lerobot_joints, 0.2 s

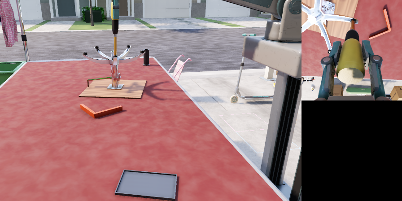R joints 22 105 125 125 -2 -104 -24, 688 -261 380, 1 -4 -100, -4 100 -4, 34. Torso joints 694. Base. Camera 782 954 456, -19 -91 -36, -98 20 0
{"j1.pos": 21.6, "j2.pos": 105.1, "j3.pos": 125.2, "j4.pos": 125.3, "j5.pos": -2.0, "j6.pos": -104.2, "j7.pos": -24.2, "grip.pos": 36, "t1.pos": 694.1, "forward.pos": 0.0, "left.pos": 0.0, "turn_left.pos": 0.0}

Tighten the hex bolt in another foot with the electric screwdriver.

{"j1.pos": 21.7, "j2.pos": 105.0, "j3.pos": 125.6, "j4.pos": 125.6, "j5.pos": -1.2, "j6.pos": -104.4, "j7.pos": -11.5, "grip.pos": 21, "t1.pos": 694.0, "forward.pos": 0.0, "left.pos": -0.1, "turn_left.pos": 0.0}
